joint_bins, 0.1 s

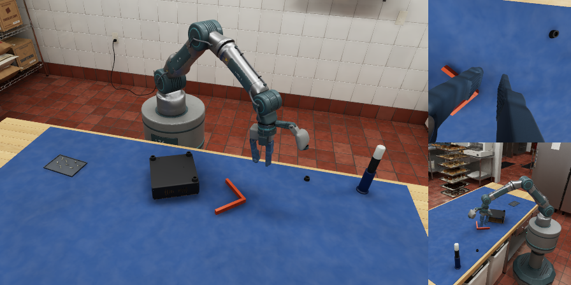R joints -51 39 78 4 56 64, 438 533 135, 5 13 -99, 24 96 14, 30. Torso joints 56. Base. Camera 1373 520 884, -79 -16 -59, -23 97 3

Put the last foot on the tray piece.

122 132 120 126 130 136 97 128 128 128 128
